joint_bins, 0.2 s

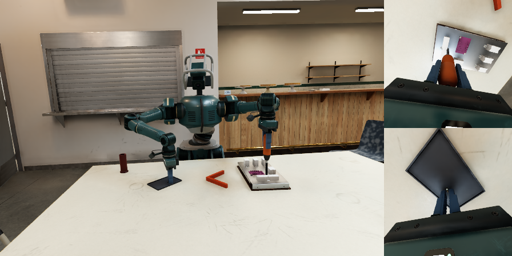R joints 84 40 -98 89 -94 78 129, 504 -205 15, 0 0 -100, -98 -18 0, 8. L joints 98 32 -89 61 -87 99 -64, 587 251 194, -1 0 -100, -100 5 1, 34. Torso joints 301. Base. Camera 1565 -147 467, -98 6 -18, 6 100 -4

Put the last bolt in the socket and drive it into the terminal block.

128 128 128 128 128 128 128 25 128 128 128 128 128 128 128 1 128 128 128 128
